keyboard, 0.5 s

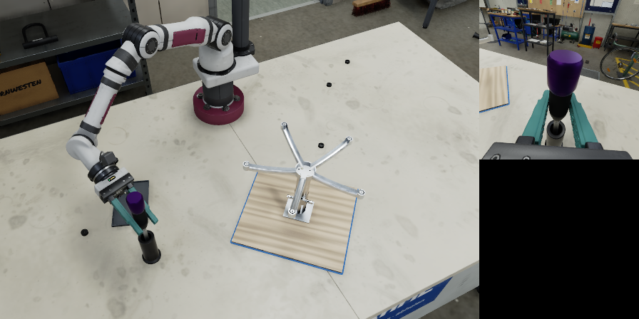R -213 848 548, 65 37 -67, -72 0 -70, 31. Camera 1014, 0 75 66, 100 0 0

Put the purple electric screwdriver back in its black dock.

> f48 x31
